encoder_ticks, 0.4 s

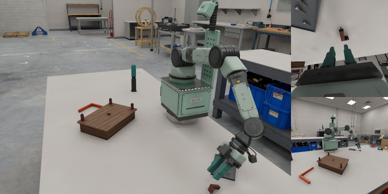R joints -88 73 -3 65 -47 55 124, 177 561 67, 63 -6 -77, 9 100 0, 30. Camera 673 1123 659, -33 -87 -37, -94 35 1
1046,2873,2016,2789,1518,2674,3463,30

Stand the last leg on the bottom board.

1037,2931,2025,2702,1529,2703,3447,30
